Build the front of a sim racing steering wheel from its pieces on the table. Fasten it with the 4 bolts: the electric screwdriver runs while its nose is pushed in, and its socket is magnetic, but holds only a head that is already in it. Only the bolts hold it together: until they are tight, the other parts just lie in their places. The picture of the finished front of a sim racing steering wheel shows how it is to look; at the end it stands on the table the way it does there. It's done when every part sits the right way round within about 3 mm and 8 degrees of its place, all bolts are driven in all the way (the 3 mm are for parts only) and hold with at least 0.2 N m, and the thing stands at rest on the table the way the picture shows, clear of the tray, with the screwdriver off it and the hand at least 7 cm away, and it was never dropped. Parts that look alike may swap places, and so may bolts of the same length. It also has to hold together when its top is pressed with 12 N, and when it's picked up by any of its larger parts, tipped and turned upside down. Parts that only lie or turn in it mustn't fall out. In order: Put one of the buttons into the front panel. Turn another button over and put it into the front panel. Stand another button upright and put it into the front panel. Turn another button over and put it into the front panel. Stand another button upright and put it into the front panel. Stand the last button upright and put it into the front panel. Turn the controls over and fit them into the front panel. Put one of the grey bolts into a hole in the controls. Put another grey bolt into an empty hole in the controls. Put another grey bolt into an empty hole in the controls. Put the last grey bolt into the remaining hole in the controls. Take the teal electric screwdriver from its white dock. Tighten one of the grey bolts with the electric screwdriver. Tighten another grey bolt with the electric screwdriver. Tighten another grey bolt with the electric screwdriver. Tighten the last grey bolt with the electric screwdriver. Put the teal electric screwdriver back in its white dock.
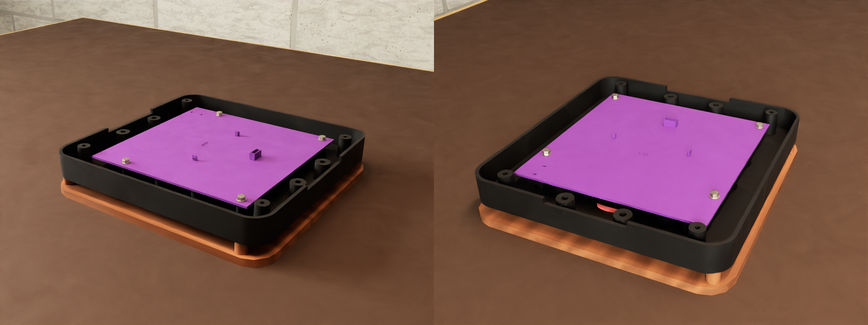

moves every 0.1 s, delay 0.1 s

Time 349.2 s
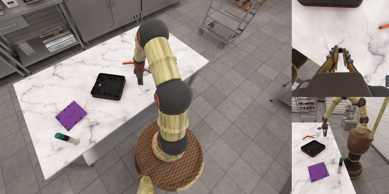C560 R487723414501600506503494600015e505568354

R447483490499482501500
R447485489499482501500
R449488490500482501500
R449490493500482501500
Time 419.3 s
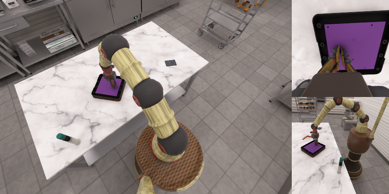C560 R428735415495600501401495513006e470584357

hold
R501498500
hold
R501497500
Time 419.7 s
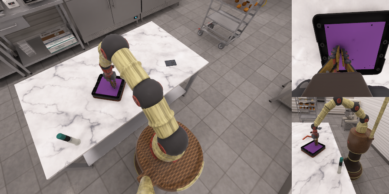C560 R428735415495600501401495513006e470584357

hold
hold
hold
hold
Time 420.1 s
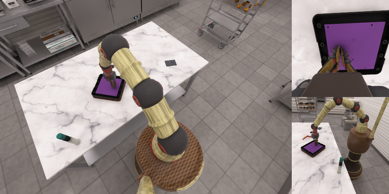C560 R428735415495600501401495513006e470584357

hold
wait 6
R501497500500499500500
R501498499
R501499499
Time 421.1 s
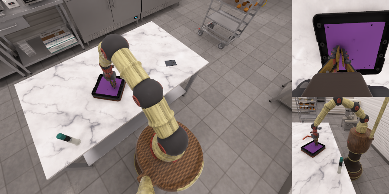C560 R428735415495600501401495512006e470584357

R501500498
R501499499500500500500
hold
hold
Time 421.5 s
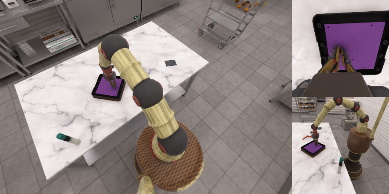C560 R428735415495600501401495512006e470584357

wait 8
R501499499500500500514
hold
hold
hold
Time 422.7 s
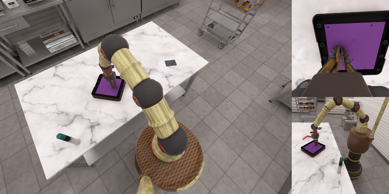C560 R428735415495600501401495513006e469584357

hold
hold
hold
hold
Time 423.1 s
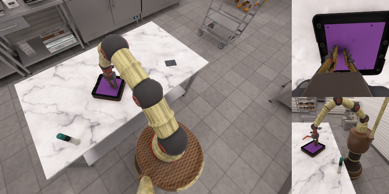C560 R428735414496600501401495512020e469584357

hold
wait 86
R501496500
R501493501
R501487501
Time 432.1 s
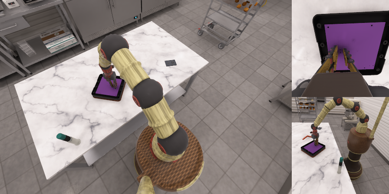C560 R428735414496600501401495512020e470584357

R501482500
R501481500
R501484501
R502491500
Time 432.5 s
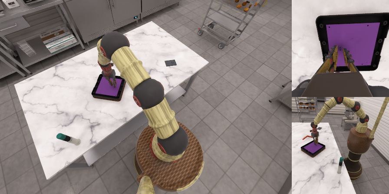C560 R427729415495600501401495512020e471580355

hold
hold
R501498500
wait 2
B501496500
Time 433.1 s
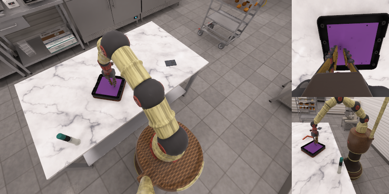C560 R428728415496600501401495512020e471579355

B503488500
B507476500
B510464499
B513454499
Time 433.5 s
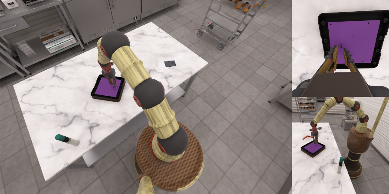C560 R429727416496600501401496512020e473579357

B516445499
B518438499
B519434499
B519432499
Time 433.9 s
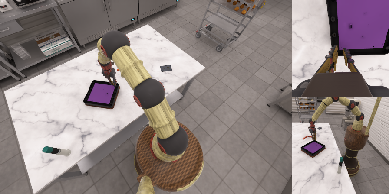C560 R428728416496600501401495512020e472579356

B519432499
B518434499
B517439499
B515446499
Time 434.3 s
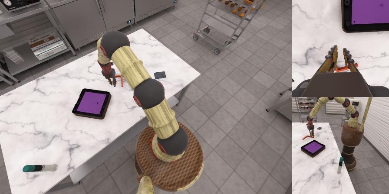C560 R428728415495600501401495512020e473579357

B513455499
B510465499
B507477500
B503489500
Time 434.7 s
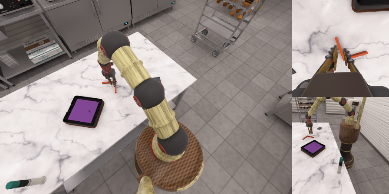C560 R427728414495600501401495512020e471579355

hold
hold
R501498499
hold
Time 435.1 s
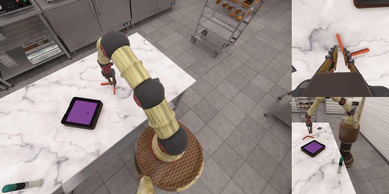C560 R428727415495600501401495512020e471579355

hold
hold
hold
hold
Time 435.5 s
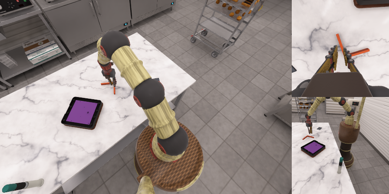C560 R428728415496600501401495512020e471579355

hold
hold
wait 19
R502498500500501500495
R503499500500504500500
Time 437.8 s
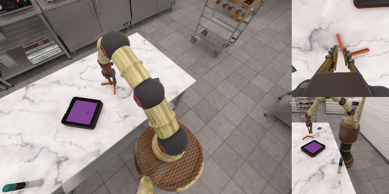C560 R428728415496600501401495512020e471579355

R505499500500508500500
R508499500501513500505
R511498501501517500500
R512497502501520501500
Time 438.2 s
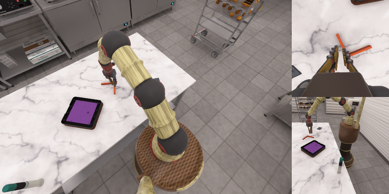C560 R430728415496600502403496526015e472579355

R512496503500521501500
R512496503500521500500
R512497502500521500500
R512498502501520500500
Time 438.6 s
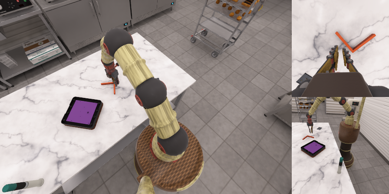C560 R435727416496600504415495552015e474577356

R512499502501520500500
R512498502501520500500
R512499501501521501500
R513499501501521501500
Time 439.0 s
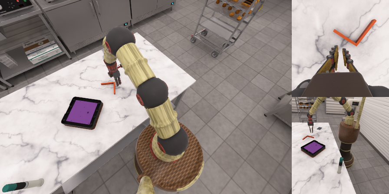C560 R439727417497600506433494574015e477576356

R513499501500521500500
R512498502500520500500
R512497503501520500500
R513497502501521501500
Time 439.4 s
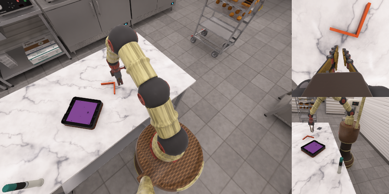C560 R444727417498600507457493590015e479575357

R512496502501521501500
R512497501500521501500
R511498501500520500500
R511498501501520501500
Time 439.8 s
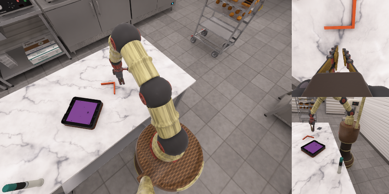C560 R449727418499600508485492599015e482574357

R511498502501520501500
R511497502501521501500
R512497502500521501500
R512497501500521501500
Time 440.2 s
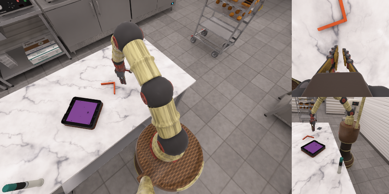C560 R453726418500600509514491599015e484573357

R513497502500520501500
R512497502501520501500
R512497502501520501500
R512497501501521501500
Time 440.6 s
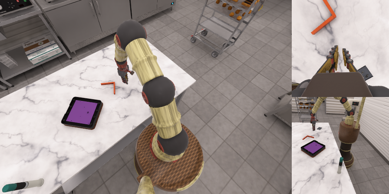C560 R458726419501600509541491591015e487572358

R512498501500521501500
R512498502500521501500
R512499503500520501500
R511498503501520501500
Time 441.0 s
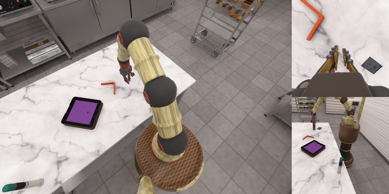C560 R461726419503600509563491577015e489571358

R511498501501520501500
R512497501501521501500
R512497501501521501500
R512497501501520501500
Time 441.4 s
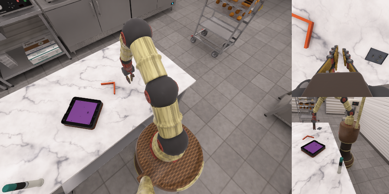C560 R465726420504600509583492556015e492570358

R511498501500520501500
R512498501500520502500
R511499501500521502500
R511499501501521501500
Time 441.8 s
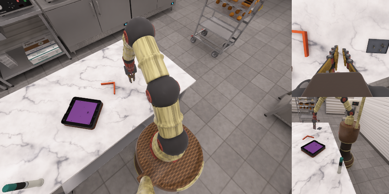C560 R470725421504600508596494527015e494569359

R510498501501521501500
R511498501501520501500
R511499501501520502500
R512499501501520502500
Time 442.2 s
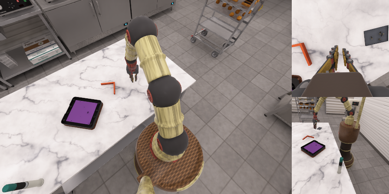C560 R474725422505600508600496498015e496569359

R511498502500521502500
R511498502500521502500
R510499501501521502500
R510500501501520502500
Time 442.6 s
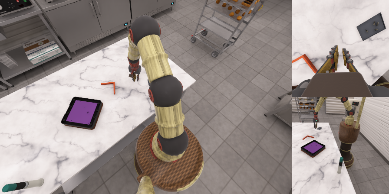C560 R478726423504600507595499469015e499569360

R510499500501520502500
R511499501500520502500
R512498501500520502500
R513498502500521502500
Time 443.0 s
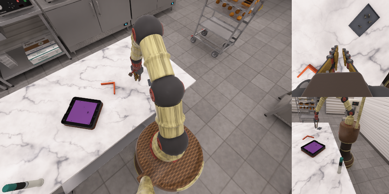C560 R481726424503600507585501447015e501569360

R512498502501521501500
R512499501501520501500
R511499501501520502500
R511499501501521503500
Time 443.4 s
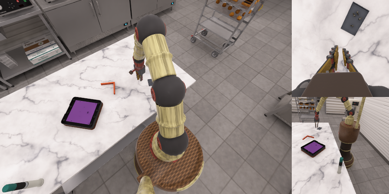C560 R486726425502600507563504423015e504569361

R510498502501521502500
R510499501500520502500
R510499501500520502500
R511500501501520502500
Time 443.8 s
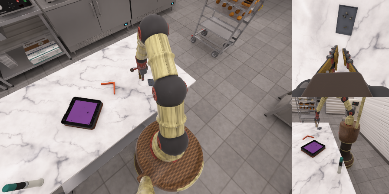C560 R489726427501600507541506409015e506569361

R512500501501520502500
R512500500501521503500
R511500500501521503500e504502507
R511500501501520502500
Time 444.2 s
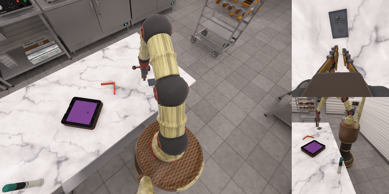C560 R494727428499600508510508401015e509569362

R510501502500520502500
R510502501500520502500
R510500502501521503500
R510499502501520503500
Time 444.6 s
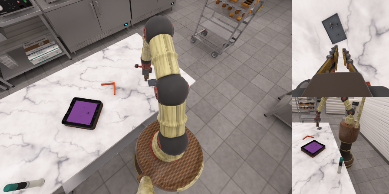C560 R498730430498600508481507402015e511571363

R510501501501520503500
R510503501501520502500
R510504501501521502500
R510504501500521503500
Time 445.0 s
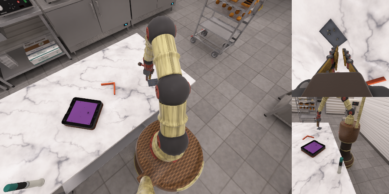C560 R502731431497599510457507410015e514572364

R510504501500520503500
R510504500501520503500
R510505499501520503500
R509505499501521503500
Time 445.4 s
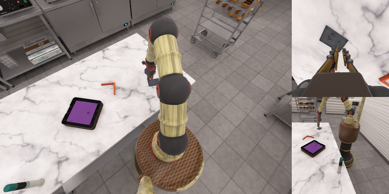C560 R506733433496599511433505426015e516573365

R508506500501520503500
R507506500501519503500
R505505500500515502500
R502502500500508501500
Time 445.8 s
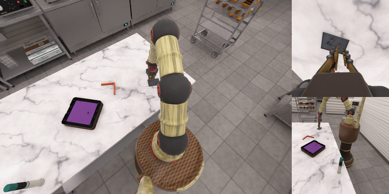C560 R511737433495599513413502450015e518575367

hold
hold
hold
hold
R501502499500502500500
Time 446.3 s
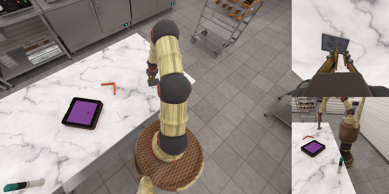C560 R511737434495599513412502453015e518576367

R502507499500505501500
R502509499500506501500
R501507499
R500503499
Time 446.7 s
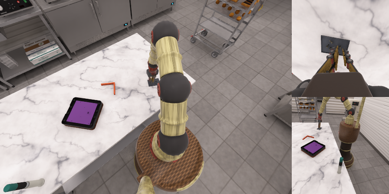C560 R512740434495599513409501459015e518578368

hold
hold
R500498499
hold
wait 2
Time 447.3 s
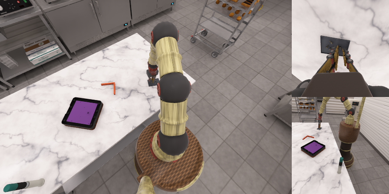C560 R512741434495599514409501459015e518579369

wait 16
R500499499
R500501499
R500503499
R500505499
R500507499
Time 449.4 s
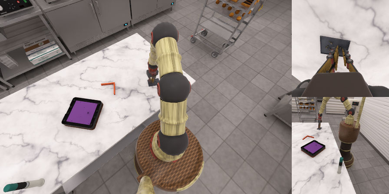C560 R512742434495599514409501459015e518580369

R500507499501500500492
R500504500
R500501500
R500499500500500500500
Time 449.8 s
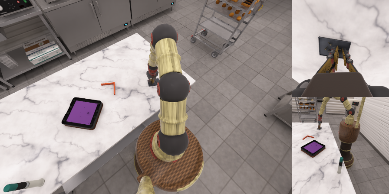C560 R512746434495599514409501459012e518583370

hold
hold
R500499499500500500497
R500499499500500500497
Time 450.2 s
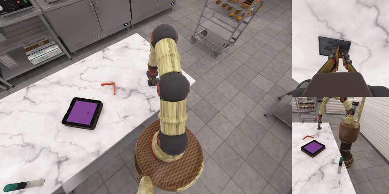C560 R512746434495599514409501459009e518583371

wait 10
R500498498
R500496498
R502493498500498499500
R505488499499494499500
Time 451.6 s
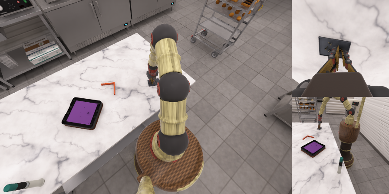C560 R512745434495599514409501459009e518583371

R510485498497490499500
R516485497496486498500
R521488495495483498500
R524492495495482498500
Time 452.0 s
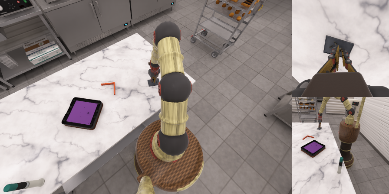C560 R516741433495599509417501445009e521580370

R525495495495482498500
R524500495495482498500
R522504495495482498500
R518508494496485499500
